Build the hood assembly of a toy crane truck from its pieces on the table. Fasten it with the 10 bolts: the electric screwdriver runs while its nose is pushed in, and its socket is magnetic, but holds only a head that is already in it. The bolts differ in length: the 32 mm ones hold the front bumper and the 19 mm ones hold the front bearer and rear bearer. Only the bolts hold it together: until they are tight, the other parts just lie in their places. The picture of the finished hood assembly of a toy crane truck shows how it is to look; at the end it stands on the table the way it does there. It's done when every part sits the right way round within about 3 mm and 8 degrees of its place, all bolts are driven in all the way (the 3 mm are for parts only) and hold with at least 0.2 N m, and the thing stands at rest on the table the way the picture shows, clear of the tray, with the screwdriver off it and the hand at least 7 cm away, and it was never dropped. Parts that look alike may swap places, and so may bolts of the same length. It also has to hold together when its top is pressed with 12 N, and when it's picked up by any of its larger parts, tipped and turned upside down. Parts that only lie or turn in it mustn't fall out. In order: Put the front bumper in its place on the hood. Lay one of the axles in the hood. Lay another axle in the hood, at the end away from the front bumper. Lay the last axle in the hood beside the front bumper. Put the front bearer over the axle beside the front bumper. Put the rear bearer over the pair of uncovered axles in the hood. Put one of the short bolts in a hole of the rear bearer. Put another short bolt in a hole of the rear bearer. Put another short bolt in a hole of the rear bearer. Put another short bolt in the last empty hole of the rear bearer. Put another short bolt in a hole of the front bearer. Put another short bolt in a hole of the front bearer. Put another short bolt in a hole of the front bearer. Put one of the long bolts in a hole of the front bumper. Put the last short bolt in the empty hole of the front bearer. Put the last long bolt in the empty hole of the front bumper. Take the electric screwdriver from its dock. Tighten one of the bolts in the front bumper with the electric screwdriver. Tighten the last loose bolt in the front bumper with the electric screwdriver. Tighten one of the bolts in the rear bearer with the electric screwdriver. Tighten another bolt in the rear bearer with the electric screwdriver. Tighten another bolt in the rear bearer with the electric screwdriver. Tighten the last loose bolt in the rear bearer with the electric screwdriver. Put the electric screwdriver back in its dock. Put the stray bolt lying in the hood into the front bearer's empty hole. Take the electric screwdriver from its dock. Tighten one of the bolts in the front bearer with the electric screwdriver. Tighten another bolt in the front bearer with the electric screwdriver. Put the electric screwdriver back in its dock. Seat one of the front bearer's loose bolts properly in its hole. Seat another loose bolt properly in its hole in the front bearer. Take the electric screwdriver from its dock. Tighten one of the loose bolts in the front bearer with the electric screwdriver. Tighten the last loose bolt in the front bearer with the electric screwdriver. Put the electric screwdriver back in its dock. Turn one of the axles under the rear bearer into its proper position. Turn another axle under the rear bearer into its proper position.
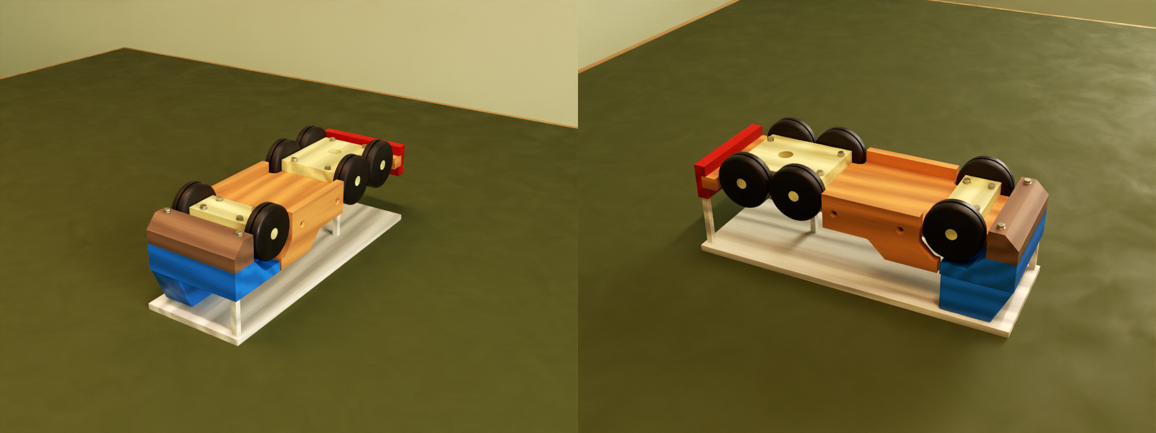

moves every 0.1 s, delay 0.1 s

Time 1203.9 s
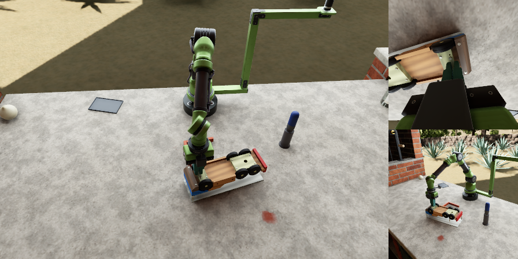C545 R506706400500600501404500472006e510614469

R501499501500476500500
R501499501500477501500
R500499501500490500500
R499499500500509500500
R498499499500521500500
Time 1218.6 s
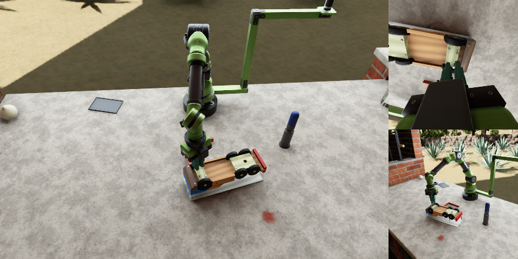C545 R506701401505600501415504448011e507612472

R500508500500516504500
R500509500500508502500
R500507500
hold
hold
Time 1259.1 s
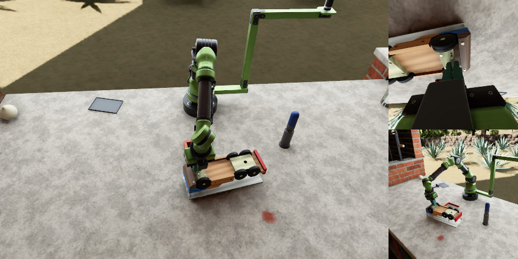C545 R505705403493597523404500473006e512620462

hold
hold
hold
hold
hold
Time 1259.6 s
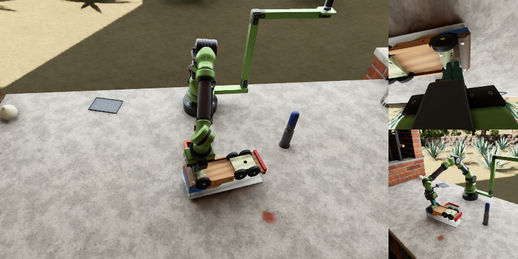C545 R505705403493597523404500473006e512620462

hold
hold
hold
hold
hold
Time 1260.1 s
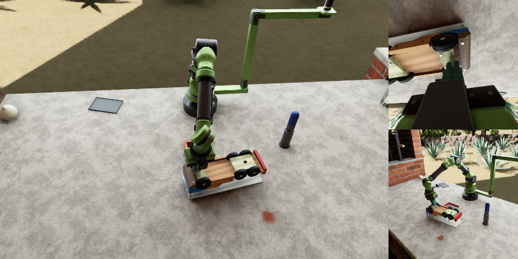C545 R505705403493597523404500473006e512620462

hold
hold
hold
hold
hold
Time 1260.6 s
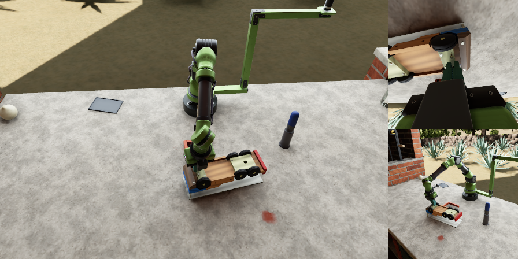C545 R505705403493597523404500473006e512620462

hold
hold
hold
hold
hold
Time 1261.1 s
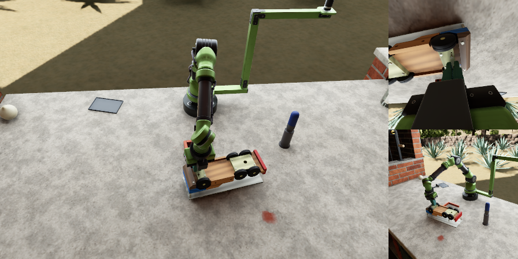C545 R505705403493597523404500473006e512620462

hold
hold
hold
hold
hold
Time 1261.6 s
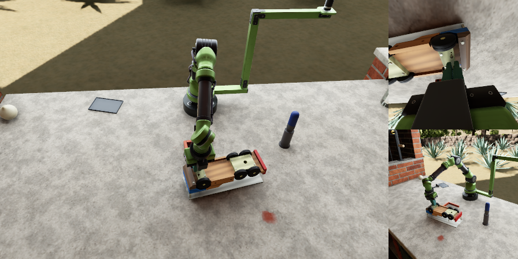C545 R505705403493597523404500473006e512620462

hold
hold
hold
hold
hold
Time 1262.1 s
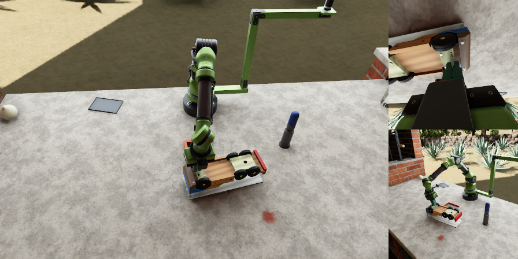C545 R505705403493597523404500473006e512620462

hold
hold
hold
hold
hold
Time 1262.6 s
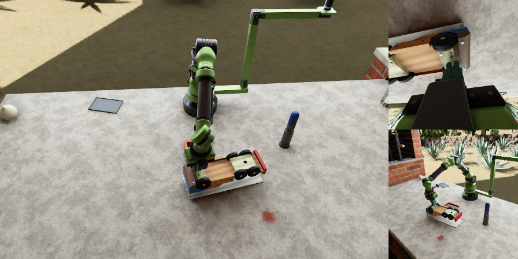C545 R505705403493597523404500473006e512620462

hold
hold
hold
R500500500
hold
hold
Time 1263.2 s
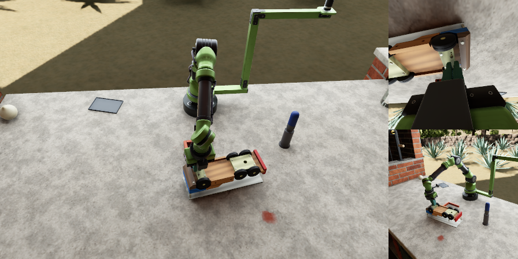C545 R505705403493597523404500473006e512620462

hold
hold
hold
hold
hold
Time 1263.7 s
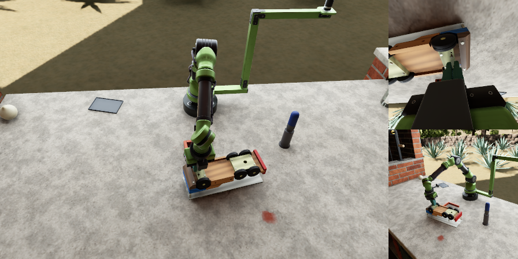C545 R505705403493597523404500473006e512620462

hold
hold
hold
hold
hold
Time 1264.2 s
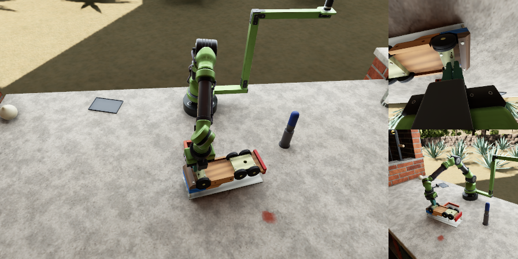C545 R505705403493597523404500473006e512620462

hold
hold
hold
hold
hold
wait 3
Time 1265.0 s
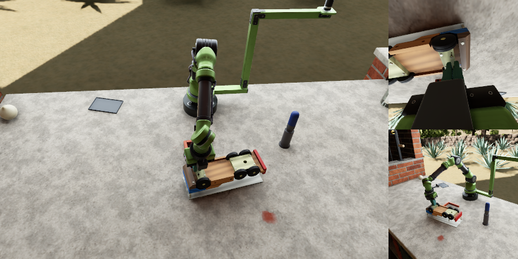C545 R505705403493597523404500473006e512620462

hold
hold
hold
hold
hold
hold
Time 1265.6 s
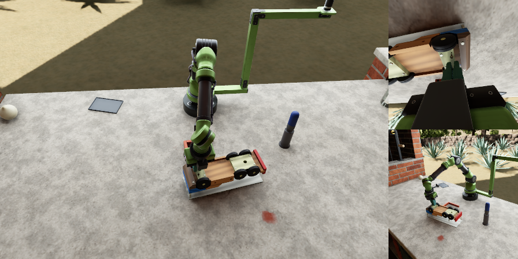C545 R504705403493597523404500473006e512620462

hold
hold
R500499500
hold
hold
R501498500
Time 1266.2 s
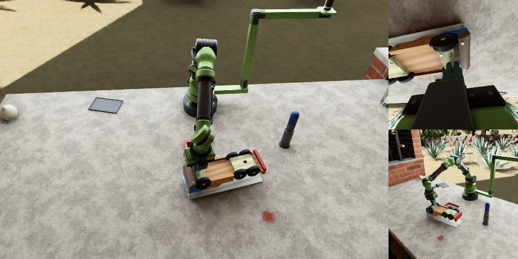C545 R505705403494597523404500473006e512620462

hold
R500500500
hold
R499500500
hold
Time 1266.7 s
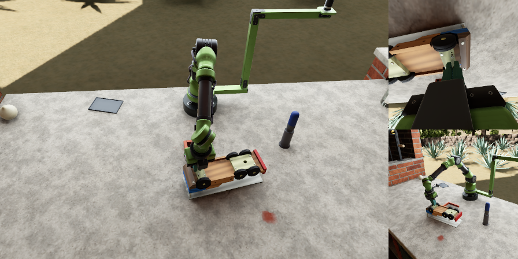C545 R505705403493597523404500473006e512620462

hold
hold
hold
R500499500
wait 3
R501500500
hold
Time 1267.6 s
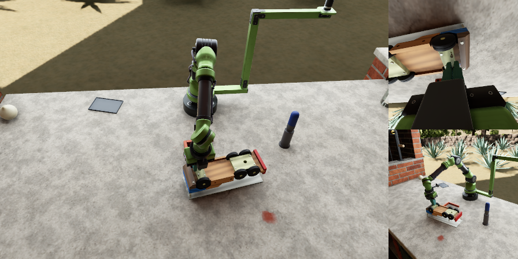C545 R505705403493597523404500473006e512620462

hold
R500499500
hold
hold
hold
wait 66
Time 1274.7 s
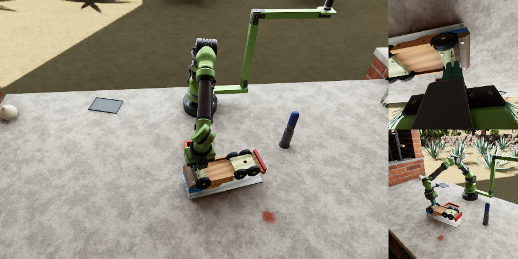C545 R505704403493597523404500473006e512620462

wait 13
R500499500
R500497500
R499497499500500502500
R499498498500500503500
R499500498500500503500
hold
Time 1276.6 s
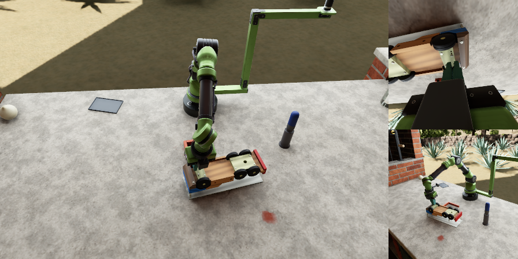C545 R504703402490597523404497472006e513620462

hold
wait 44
R500500500499500500500
R500500500497500499500
R500500500497501499500
R500500500497501499500
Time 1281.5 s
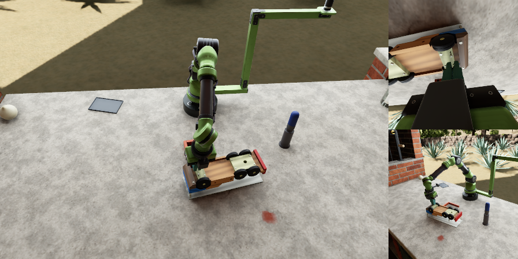C545 R504703402490597521404496473006e512619463

hold
R500499500499500499500
hold
hold
hold
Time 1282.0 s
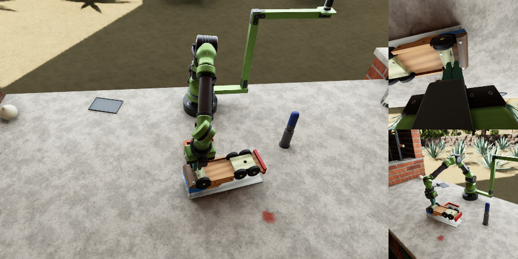C545 R504703402492598519404497474006e512618464

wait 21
R500501500
R500502500
R500503500
R500503500
R500503500
R500503500
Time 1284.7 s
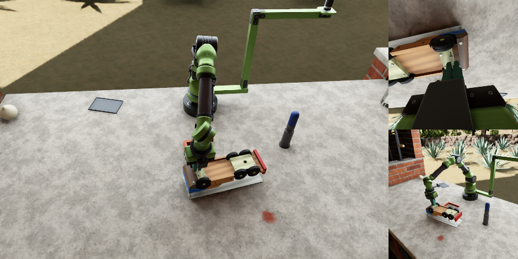C545 R504704402492598519404497474006e512619464

R500503500
R500503500
hold
hold
hold
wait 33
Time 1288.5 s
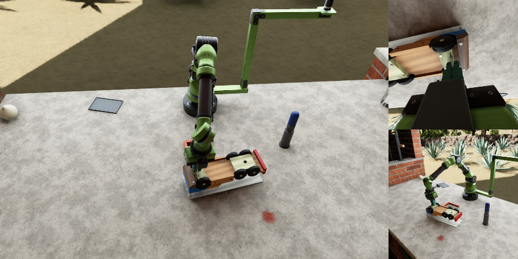C545 R504705402492598519404497474006e512619464

hold
hold
hold
hold
hold
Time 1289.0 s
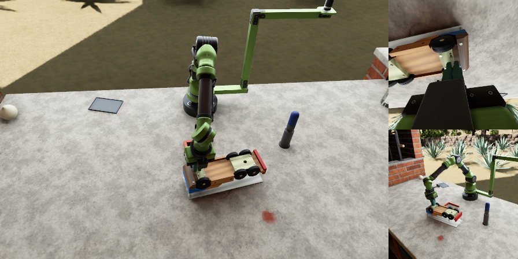C545 R504705402492598519404497474006e512619464

hold
hold
hold
hold
hold
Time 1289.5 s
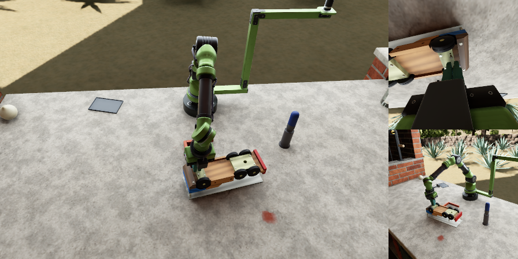C545 R504705402492598519404497474006e512619464

R500504500
R500505500
R500506500
hold
hold
hold
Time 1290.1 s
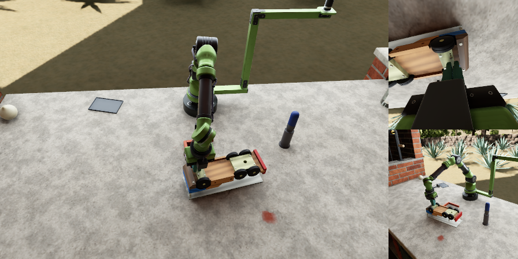C545 R504705402492598519404497474006e512619463

hold
hold
hold
hold
hold
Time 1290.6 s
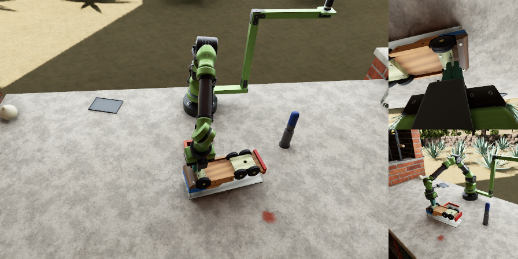C545 R504705402492598519404497474006e512619463

hold
hold
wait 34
R501503501
R501501501
R501500501
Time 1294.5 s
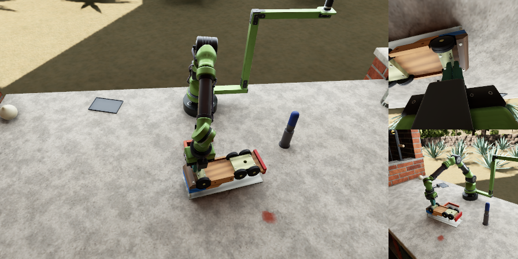C545 R504705402492598518404497474006e512619464

R501499501
hold
hold
R500499499
hold
hold
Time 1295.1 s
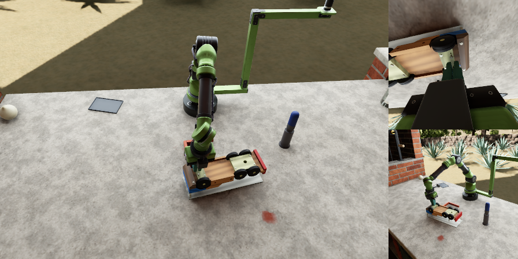C545 R504705402492598519404497474006e512619464

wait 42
R499500500500500502500
R499499500501500503500
R499499500501500504500
R499499499501500504500
hold
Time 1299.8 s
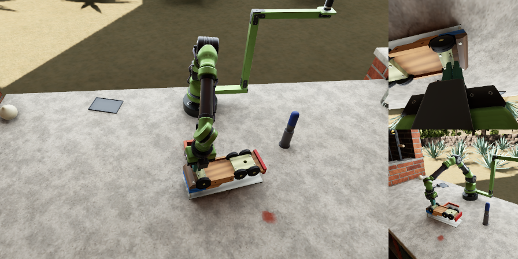C545 R504704402487597519404493474006e514619463

hold
R500500500
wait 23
R500500500501500500500
R501500500503499501500
R501500499504499501500
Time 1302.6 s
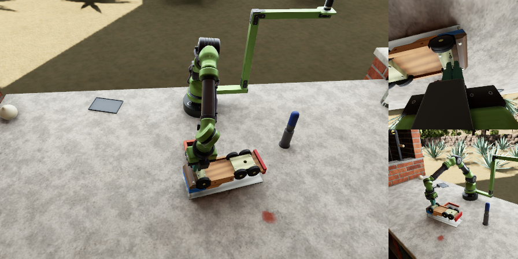C545 R504704402486597521404492473006e514620463

hold
R500500500501500500500
R500501500501500500500
hold
R500500500
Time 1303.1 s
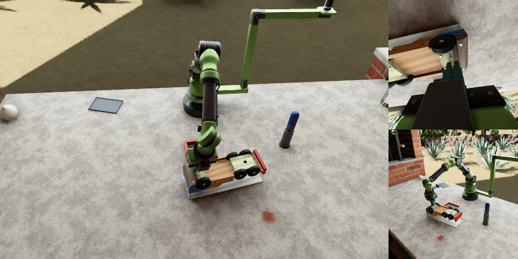C545 R504704402485596524404492472006e514622461

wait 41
R500502500
R500503500
R500504500
R500504500
R500504500
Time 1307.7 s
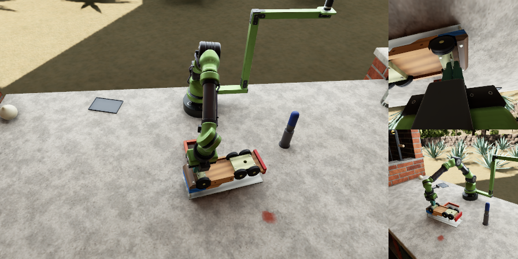C545 R504706402485596524404492472006e514622460

R500503500
R500504500
hold
hold
hold
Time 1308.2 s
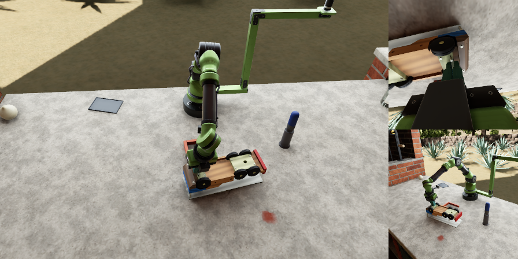C545 R504706402486596525404493472006e514622460

hold
hold
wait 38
R500504500499500500500
R500503501497500500500
R501503501495500499500
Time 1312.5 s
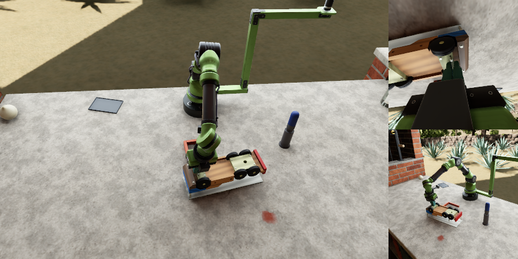C545 R504706402486596523404493472006e514621461

R500503501494500498500
R500502501496500499500
hold
R501502500500500500500
hold
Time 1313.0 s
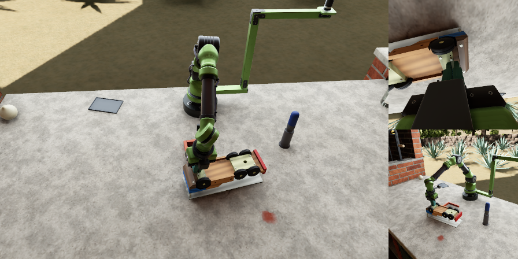C545 R504706402487598516404492473006e513619464

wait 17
R500502500500500500515
R500502500500500500505
hold
hold
hold
hold
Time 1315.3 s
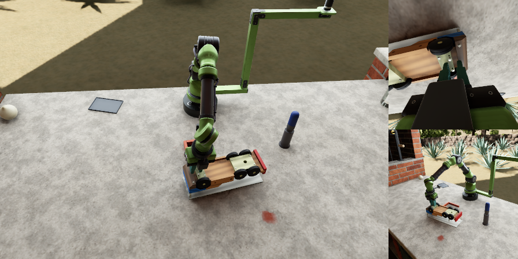C545 R504706402487598516404492474020e513619464

hold
hold
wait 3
R499500500
R499498500
R499493500
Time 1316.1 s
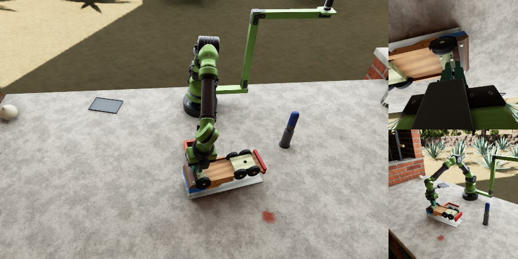C545 R504706402488598517404492473011e513619464

R500489500
R500489500
R500491500
hold
R500498500
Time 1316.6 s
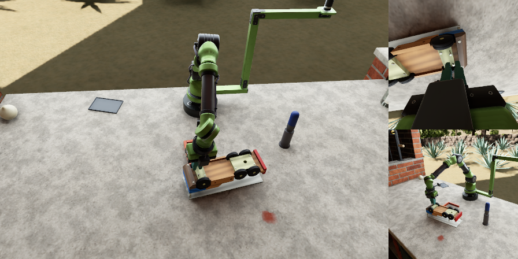C545 R504701402487598516404492473011e513617465

hold
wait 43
R500498500
R500494500
R500492500499505501500
R500493500498514502500
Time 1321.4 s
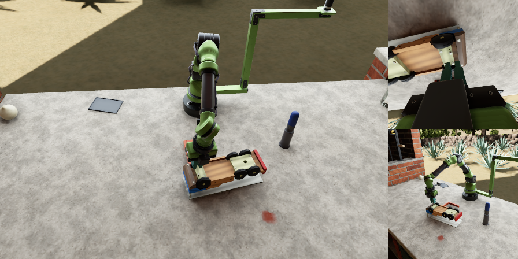C545 R504699402487598516403491476011e513617466

R500496499497523503500
R500498499496529504500
R501500499495532504500
R500500499495533504500
R500500499495533504500
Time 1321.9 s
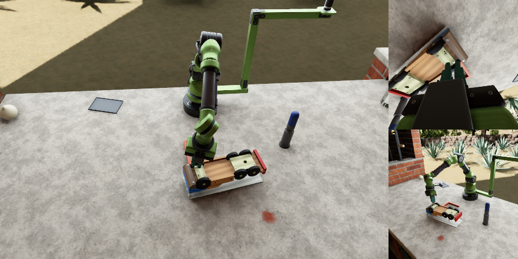C545 R504698402489598515404485522011e515617466

R500500499495534504500
R500500498496534504500
R500500498496533504500
R500500499496533504500
R501500499496534503500
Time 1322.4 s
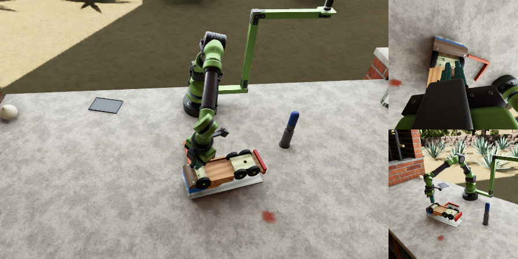C545 R504698401490599514441483579011e519617466

R500500499496534503500
R500500498496533503500
R500500498496533503500
R500500498496534504500
R500500499497534504500
